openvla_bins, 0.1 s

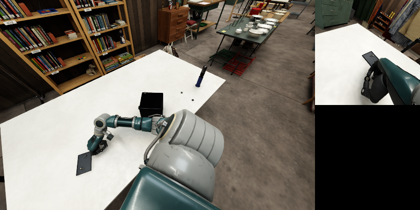R -353 289 661, 6 71 70, -71 53 -47, 6, tips 18 31 106, 18 59 108, 6 44 71, -10 41 63, -21 39 57. Base. Head -64 52. Camera 714, 0 -61 -79

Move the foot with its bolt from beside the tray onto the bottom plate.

133 123 126 128 129 129 11 128 128 128 128 128 128 128 128 128 128 128 128 128 128 128 128 128 128 128 128
